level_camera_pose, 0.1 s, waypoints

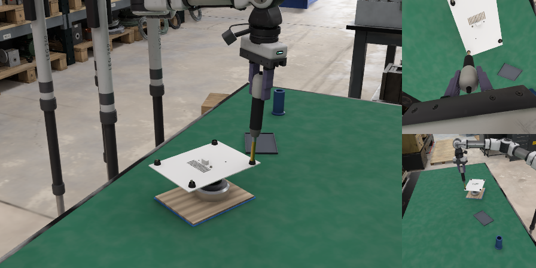R 132 386 1119, -4 100 2, -53 -3 85, 35. Base. Camera 670, 0 40 92, 100 1 0
R533597530496600502447497585035 B500500500

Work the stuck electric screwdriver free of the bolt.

R533596531496600498447500585025
